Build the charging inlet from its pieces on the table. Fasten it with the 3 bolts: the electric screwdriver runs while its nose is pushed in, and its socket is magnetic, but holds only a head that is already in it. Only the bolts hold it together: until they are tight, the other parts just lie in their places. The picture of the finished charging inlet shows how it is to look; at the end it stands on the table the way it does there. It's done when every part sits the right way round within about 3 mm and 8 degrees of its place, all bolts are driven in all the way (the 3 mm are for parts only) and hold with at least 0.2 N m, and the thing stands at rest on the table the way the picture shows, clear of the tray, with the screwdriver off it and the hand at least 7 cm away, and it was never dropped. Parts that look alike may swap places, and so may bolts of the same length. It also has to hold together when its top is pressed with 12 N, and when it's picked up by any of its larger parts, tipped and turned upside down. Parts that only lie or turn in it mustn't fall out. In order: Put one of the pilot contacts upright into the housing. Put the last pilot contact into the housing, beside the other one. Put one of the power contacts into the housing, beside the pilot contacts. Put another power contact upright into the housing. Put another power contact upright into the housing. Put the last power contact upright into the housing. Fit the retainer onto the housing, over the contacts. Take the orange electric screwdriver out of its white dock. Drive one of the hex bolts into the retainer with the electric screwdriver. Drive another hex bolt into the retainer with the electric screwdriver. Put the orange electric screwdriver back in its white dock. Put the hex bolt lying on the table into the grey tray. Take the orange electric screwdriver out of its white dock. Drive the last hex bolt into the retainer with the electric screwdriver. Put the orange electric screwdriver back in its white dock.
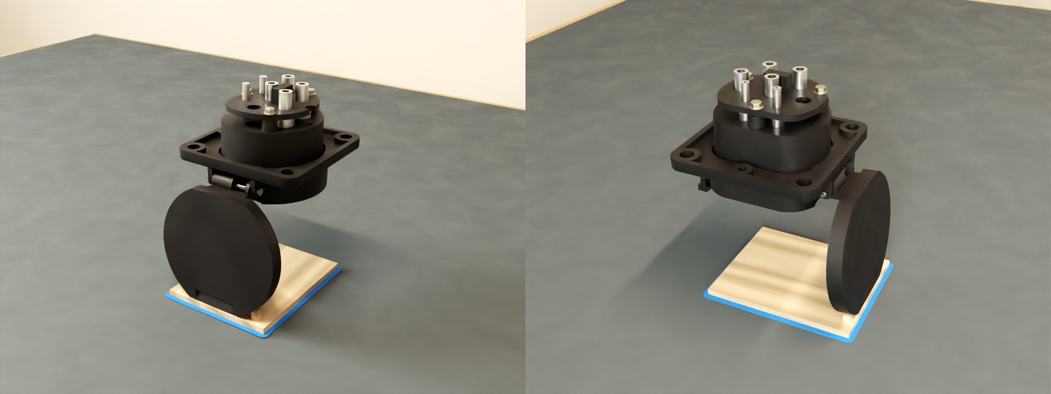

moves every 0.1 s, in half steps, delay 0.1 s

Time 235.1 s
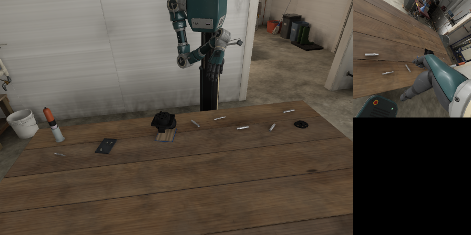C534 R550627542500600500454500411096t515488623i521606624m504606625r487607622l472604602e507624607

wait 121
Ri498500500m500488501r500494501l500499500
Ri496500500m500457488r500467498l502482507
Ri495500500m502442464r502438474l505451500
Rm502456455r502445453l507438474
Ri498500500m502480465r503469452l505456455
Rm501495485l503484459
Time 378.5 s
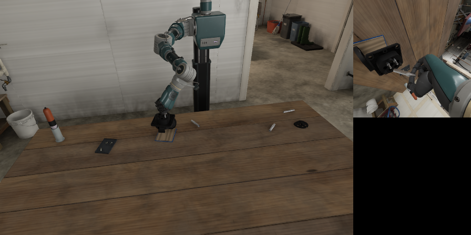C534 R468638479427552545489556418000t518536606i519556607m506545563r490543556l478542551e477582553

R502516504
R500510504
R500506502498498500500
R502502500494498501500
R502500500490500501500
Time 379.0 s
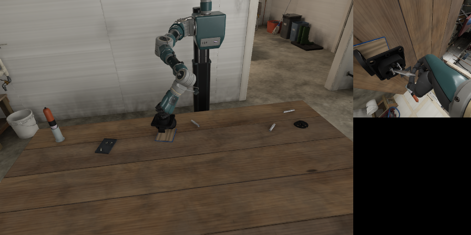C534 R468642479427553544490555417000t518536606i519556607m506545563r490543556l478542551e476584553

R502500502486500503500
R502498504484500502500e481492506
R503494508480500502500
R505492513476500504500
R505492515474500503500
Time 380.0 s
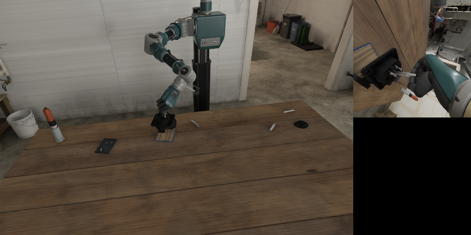C534 R468641482424562520488517402000t517536606i519556607m506545563r490543556l478542551e460581560

R503500512484500502500
R501502510488500503500
R501504508492500501500
R501504506496500502500
hold
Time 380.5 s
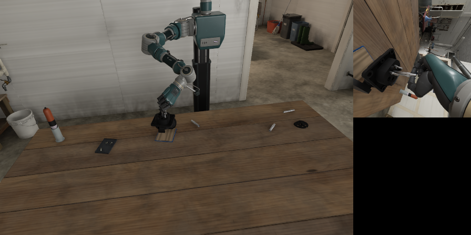C534 R469641484423563512488504401000t516536606i519556607m506545563r490543556l478542551e457582562

R502504504500500500500
hold
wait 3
R502500502504500500500
R500500500506500501500
R500500496508500501500
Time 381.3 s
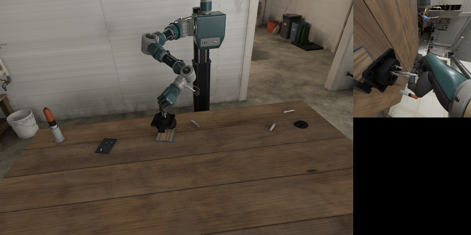C534 R469641484423563513487505401000t517536606i519556607m506545563r490543556l478542551e457581562

R501500494512500499500
R499502492518500498500
R499504490520500498500e526496484
R501504490522500498500
R503500490520500498500
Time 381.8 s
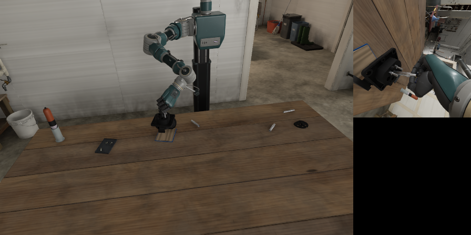C534 R468642482424561522487520403000t517536606i519556607m506545563r490543556l478542551e462581559

R501500490518500498500
R501498494512500497500
R500498500502500498500t502505499
R502496504494500501500
R501496506492500501500t502505498
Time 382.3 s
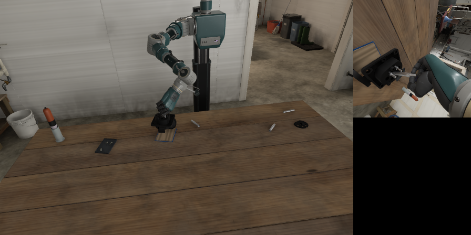C534 R468642480425560529488530405000t517536606i519556607m506545563r490543556l478542551e465581557

R503496506488500501500
R501496510482500502500
R501494514478500504500
R502494516476500504500
R503496514478500504500
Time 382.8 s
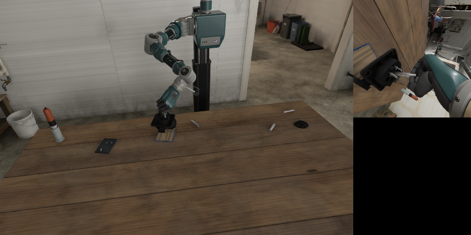C534 R468641482424562520487516402000t517536606i519556607m506545563r490543556l478542551e460581560

R503500510482500502500t502505498
R503500508488500503500
R505500509490500503500
R503500508492500501500
R501500506494502501500
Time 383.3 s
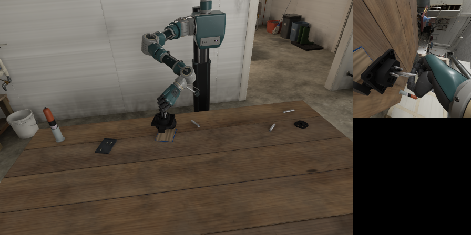C534 R468641484423562511488501401000t517536606i519556607m506545563r490543556l478542551e457582562

R502498504496502502500
hold
hold
hold
hold
R502498502498500500500
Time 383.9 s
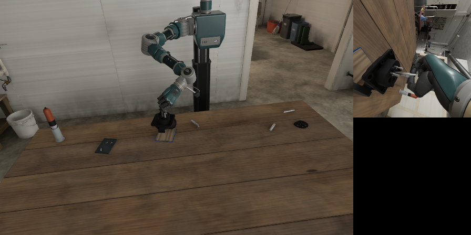C534 R468642484422562510487499401000t517536606i519556607m506545563r490543556l478542551e457582562

R503500506494500499500
R503500508492498501500
R503500510488498501500
R503502510486500501500
R501504510488500501500
